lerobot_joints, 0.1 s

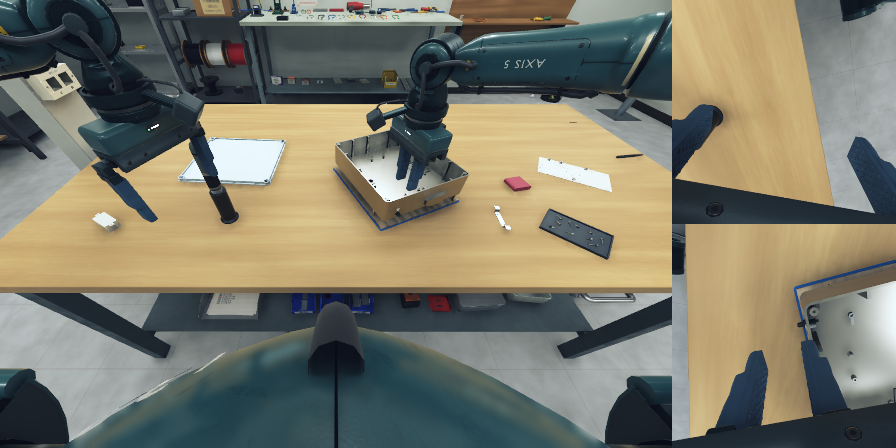R joints 112 29 -114 85 -70 80 -63, 515 -147 178, -1 0 -100, 92 39 -1, 29. L joints 118 57 -104 112 -72 94 -63, 407 246 242, 0 -1 -100, -89 45 0, 110. Torso joints 324. Base. Head 0 48. Camera 108 0 490, 67 0 -74, 0 -100 0
{"right_j1.pos": 111.8, "right_j2.pos": 28.9, "right_j3.pos": -114.0, "right_j4.pos": 85.4, "right_j5.pos": -69.6, "right_j6.pos": 79.5, "right_j7.pos": -62.7, "right_grip.pos": 26, "left_j1.pos": 118.3, "left_j2.pos": 56.9, "left_j3.pos": -103.6, "left_j4.pos": 112.1, "left_j5.pos": -71.9, "left_j6.pos": 93.7, "left_j7.pos": -62.7, "left_grip.pos": 100, "t1.pos": 324.4, "forward.pos": 0.0, "left.pos": 0.0, "turn_left.pos": 0.0, "pan.pos": 0.0, "tilt.pos": 48.0}

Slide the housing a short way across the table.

{"right_j1.pos": 109.4, "right_j2.pos": 25.4, "right_j3.pos": -113.8, "right_j4.pos": 80.9, "right_j5.pos": -70.3, "right_j6.pos": 78.5, "right_j7.pos": -64.8, "right_grip.pos": 26, "left_j1.pos": 118.4, "left_j2.pos": 64.2, "left_j3.pos": -107.6, "left_j4.pos": 117.0, "left_j5.pos": -75.7, "left_j6.pos": 92.1, "left_j7.pos": -55.5, "left_grip.pos": 100, "t1.pos": 326.7, "forward.pos": 0.0, "left.pos": 0.0, "turn_left.pos": 0.0, "pan.pos": 0.0, "tilt.pos": 48.0}
